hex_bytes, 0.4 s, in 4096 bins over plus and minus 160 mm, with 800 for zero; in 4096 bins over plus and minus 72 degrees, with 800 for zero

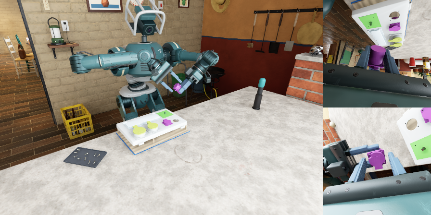R 65 304 893, 71 70 0, -69 70 -17, 53. L 92 328 895, -67 72 -17, 12 -12 -99, 33. Base. Camera 530, 0 43 90, 100 1 0

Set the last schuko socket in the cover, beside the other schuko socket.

8027FE805800800800FFF7FF7FE806800800800FE3800800800
